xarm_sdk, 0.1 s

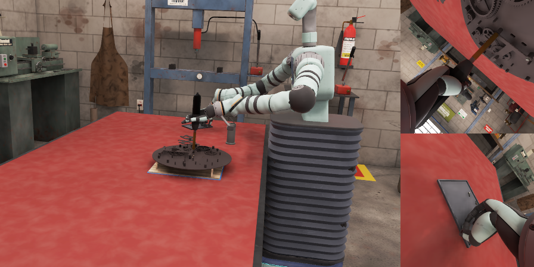R 528 -229 -1, -9 3 -100, 94 -33 -10, 0, tips 15 33 88, 16 45 89, 6 37 56. L 501 437 179, 63 76 -16, -72 65 22, 0, tips 14 -58 96, 17 -62 106, 4 -32 101. Base. Camera 215 1853 501, 16 -96 -25, -98 -17 5
right.set_servo_cartesian([527.7, -228.9, -0.6, -174.4, 0.0, 70.6])
right.set_gripper_position(0)
right.move_thumb(14.9, 33.3, 88.1)
right.move_index(16.0, 45.4, 89.3)
right.move_middle(5.6, 36.5, 56.2)
left.set_servo_cartesian([500.6, 436.6, 179.0, 126.0, 74.1, 175.0])
left.set_gripper_position(0)
left.move_thumb(14.5, -57.8, 96.1)
left.move_index(17.4, -61.8, 105.6)
left.move_middle(4.3, -31.5, 101.1)
base.move(0.0, 0.0, 0.0)

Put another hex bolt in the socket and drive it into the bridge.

right.set_servo_cartesian([527.6, -228.7, -2.1, -174.4, 0.1, 70.6])
right.set_gripper_position(3)
right.move_thumb(14.9, 35.7, 87.2)
right.move_index(16.0, 42.6, 89.0)
right.move_middle(5.6, 36.5, 54.1)
left.set_servo_cartesian([500.4, 436.8, 176.0, 124.6, 74.2, 173.6])
left.move_thumb(18.4, -78.0, 80.9)
left.move_index(17.0, -53.6, 103.9)
left.move_middle(5.2, -26.7, 98.2)
